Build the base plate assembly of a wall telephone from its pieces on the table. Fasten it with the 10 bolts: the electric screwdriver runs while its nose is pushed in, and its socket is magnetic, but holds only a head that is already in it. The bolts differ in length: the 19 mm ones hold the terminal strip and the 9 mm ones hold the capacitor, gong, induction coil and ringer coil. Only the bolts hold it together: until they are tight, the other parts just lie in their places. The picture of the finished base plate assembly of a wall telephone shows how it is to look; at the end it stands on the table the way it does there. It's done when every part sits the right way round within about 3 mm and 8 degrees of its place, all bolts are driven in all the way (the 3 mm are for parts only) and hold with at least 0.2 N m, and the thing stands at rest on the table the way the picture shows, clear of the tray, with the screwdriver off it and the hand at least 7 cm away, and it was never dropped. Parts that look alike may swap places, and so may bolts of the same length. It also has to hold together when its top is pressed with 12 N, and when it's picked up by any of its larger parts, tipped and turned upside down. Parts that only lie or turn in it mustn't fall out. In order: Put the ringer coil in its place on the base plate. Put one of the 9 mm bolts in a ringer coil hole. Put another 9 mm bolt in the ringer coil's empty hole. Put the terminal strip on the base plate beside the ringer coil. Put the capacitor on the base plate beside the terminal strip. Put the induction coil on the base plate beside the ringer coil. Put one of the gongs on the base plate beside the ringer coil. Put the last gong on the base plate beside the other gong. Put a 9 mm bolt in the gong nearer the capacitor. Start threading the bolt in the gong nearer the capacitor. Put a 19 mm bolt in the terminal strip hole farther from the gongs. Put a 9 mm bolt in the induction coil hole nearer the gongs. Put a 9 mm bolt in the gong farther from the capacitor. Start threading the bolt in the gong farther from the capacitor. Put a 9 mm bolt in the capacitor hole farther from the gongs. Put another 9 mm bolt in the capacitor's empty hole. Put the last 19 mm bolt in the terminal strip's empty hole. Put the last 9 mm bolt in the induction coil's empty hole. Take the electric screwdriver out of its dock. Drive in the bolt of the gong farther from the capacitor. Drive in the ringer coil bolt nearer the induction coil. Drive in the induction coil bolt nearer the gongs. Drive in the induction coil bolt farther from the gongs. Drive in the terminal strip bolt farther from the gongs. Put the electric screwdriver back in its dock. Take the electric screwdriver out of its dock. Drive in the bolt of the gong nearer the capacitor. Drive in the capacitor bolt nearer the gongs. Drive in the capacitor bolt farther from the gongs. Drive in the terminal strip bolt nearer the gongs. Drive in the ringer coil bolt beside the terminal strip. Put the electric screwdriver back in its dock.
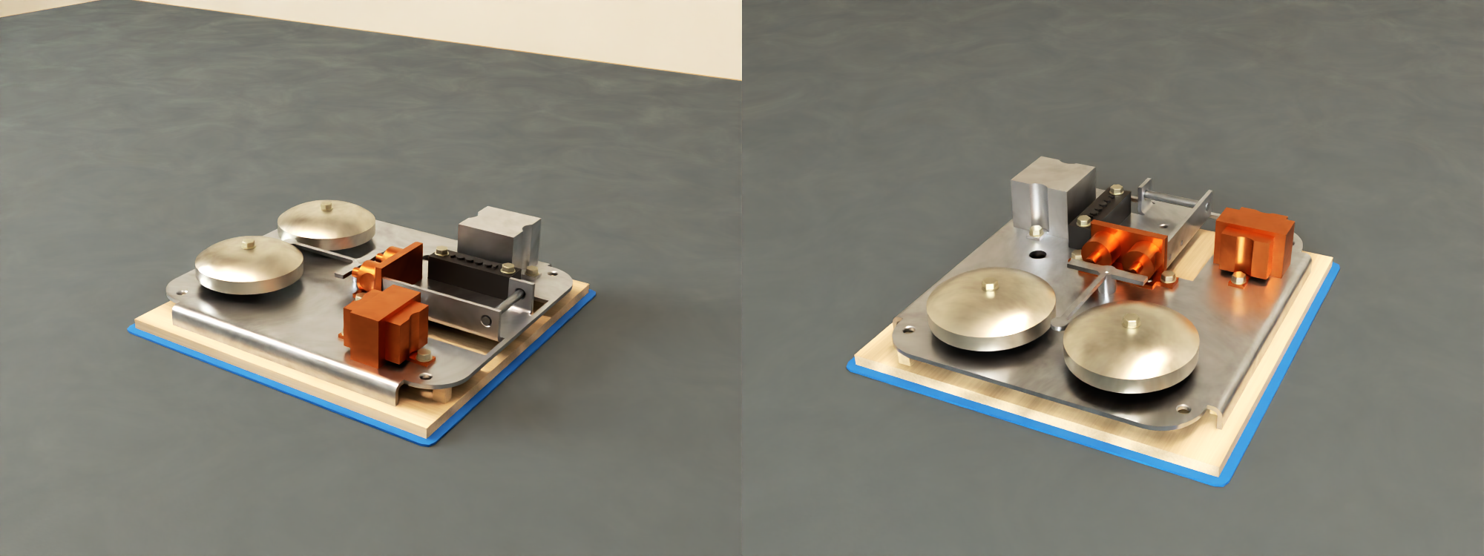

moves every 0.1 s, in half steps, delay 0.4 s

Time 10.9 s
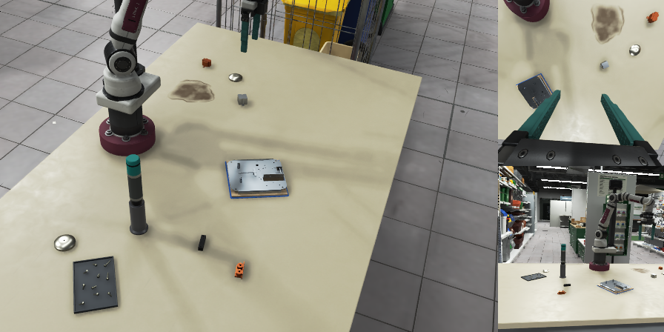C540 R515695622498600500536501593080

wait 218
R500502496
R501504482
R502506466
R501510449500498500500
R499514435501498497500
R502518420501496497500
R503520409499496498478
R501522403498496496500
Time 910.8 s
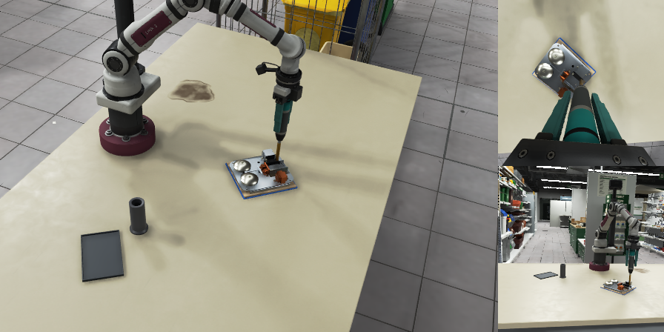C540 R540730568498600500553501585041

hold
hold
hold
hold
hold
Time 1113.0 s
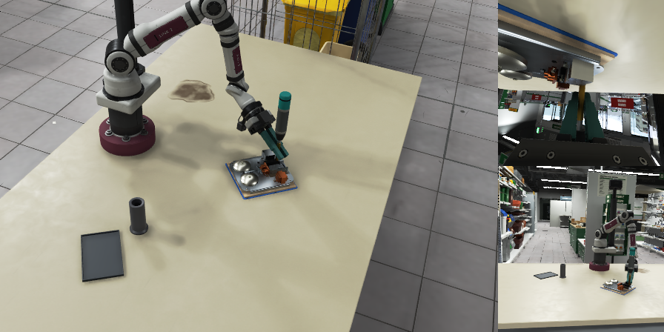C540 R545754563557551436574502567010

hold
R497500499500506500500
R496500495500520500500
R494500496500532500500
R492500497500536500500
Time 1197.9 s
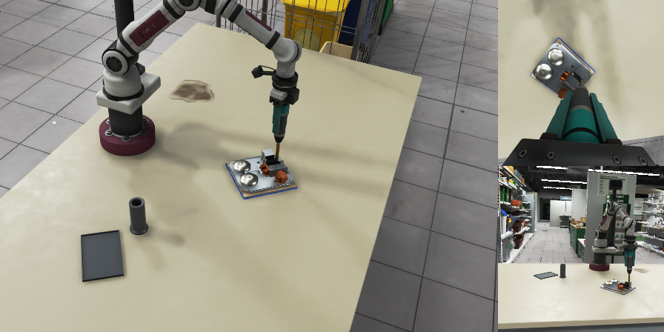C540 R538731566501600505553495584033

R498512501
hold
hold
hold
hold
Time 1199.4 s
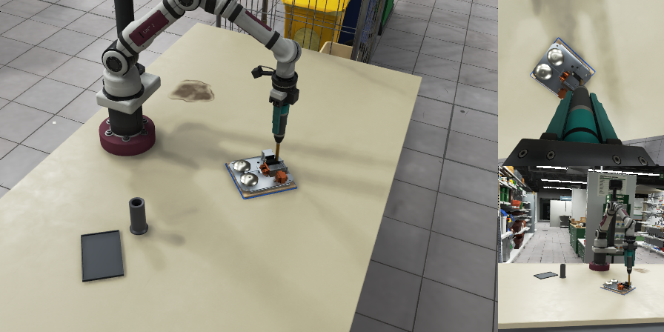C540 R538731566501600505554495584033

R500516500
R500516500513500494500
R498518501515500494500
hold
hold
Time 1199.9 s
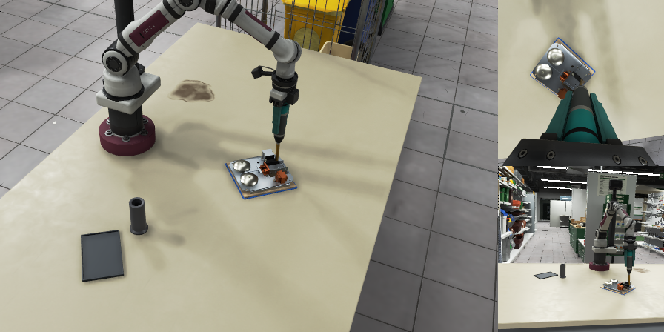C540 R538731566501600506553495585033

R501518502
hold
hold
hold
hold
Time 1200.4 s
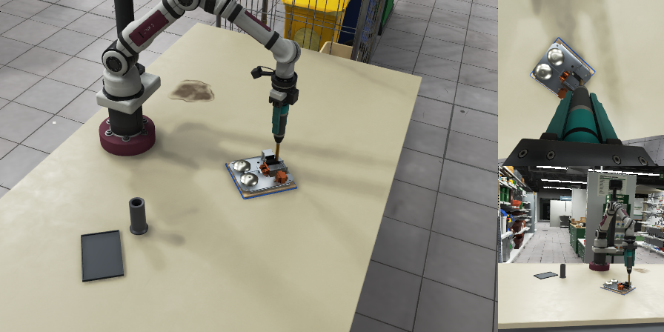C540 R538731566502600506553494584033

hold
hold
hold
hold
hold
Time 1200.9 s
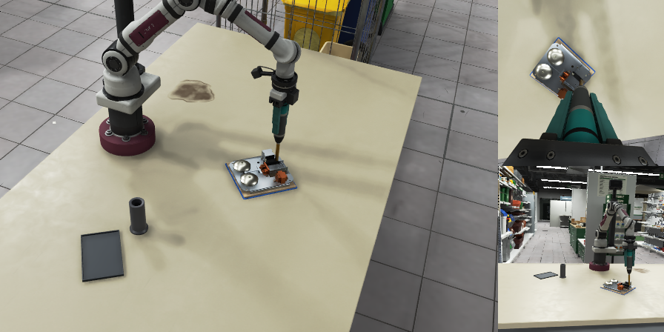C540 R538731566502600506553494584033

hold
hold
hold
hold
hold
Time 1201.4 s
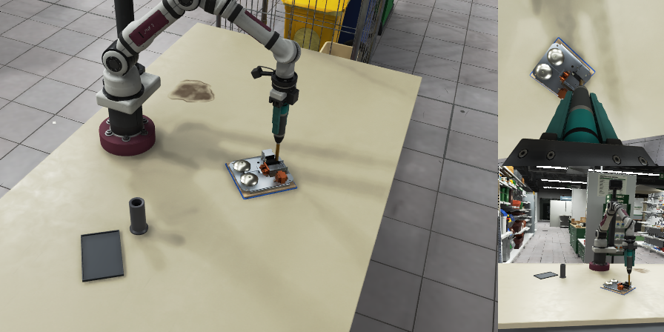C540 R538731566501600506553494584033

hold
hold
hold
hold
hold
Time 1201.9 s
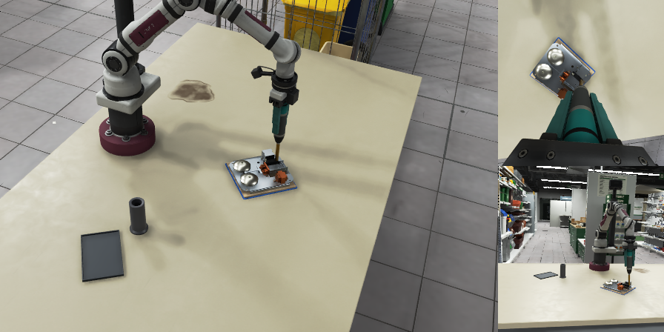C540 R538731566501600506553494584033

hold
hold
hold
hold
hold
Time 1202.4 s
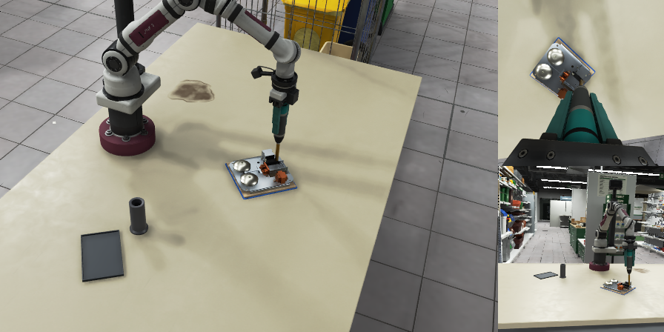C540 R538731566501600506553494584033

hold
hold
hold
hold
hold
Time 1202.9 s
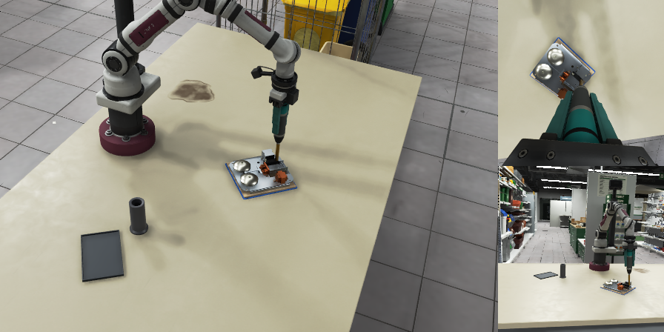C540 R538731566502600506553494584033

hold
hold
hold
hold
hold
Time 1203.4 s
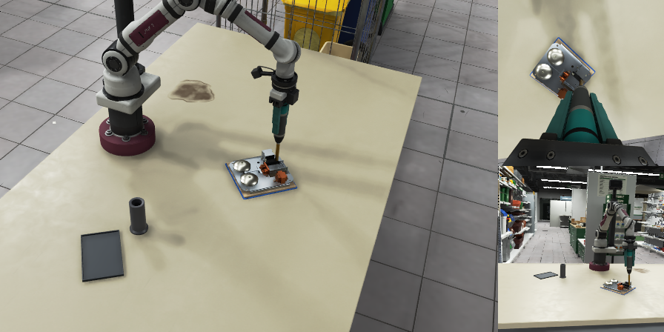C540 R538731566502600506553494584033

hold
hold
hold
hold
hold
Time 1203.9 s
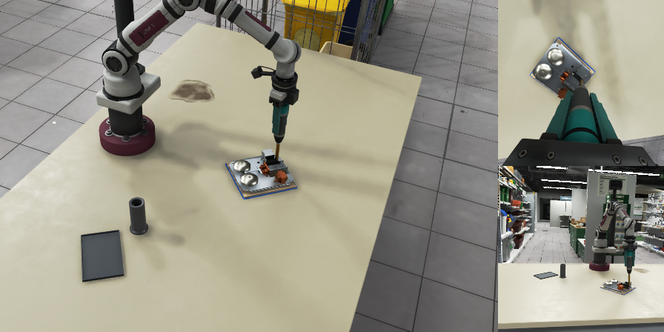C540 R538731566501600506553494584033

hold
hold
hold
hold
hold
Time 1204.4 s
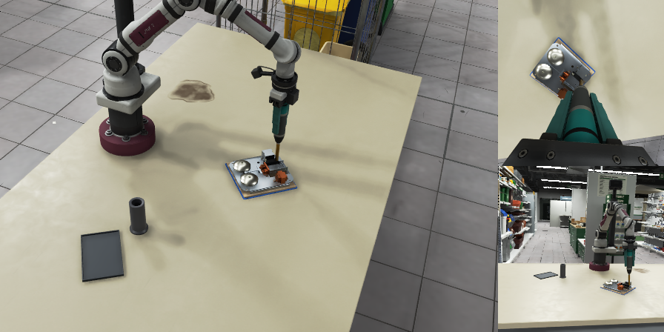C540 R538731566501600506553494584033

hold
hold
R498518501
R498518501517500495500
hold
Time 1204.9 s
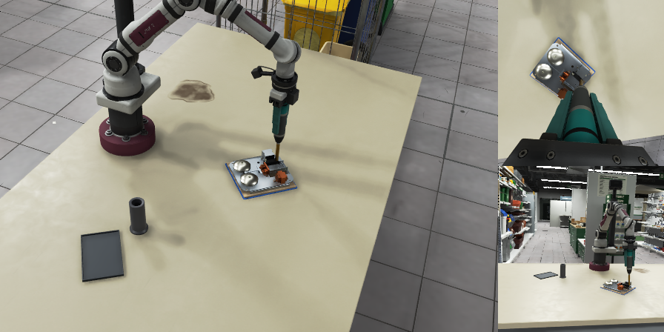C540 R538731566501600506553494584033

R499520503
R499520503517500495500
hold
hold
R499520503518500492500
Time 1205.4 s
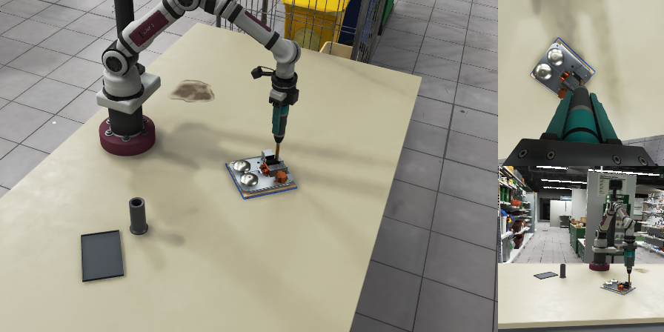C540 R538731566502600506553494584033

hold
hold
hold
hold
hold
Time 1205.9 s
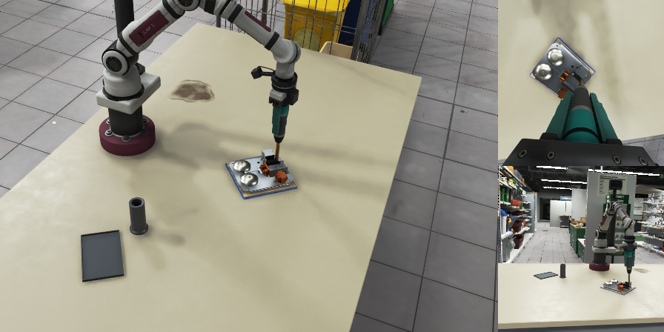C540 R538731566502600506554494584033

hold
hold
R499520503
hold
hold
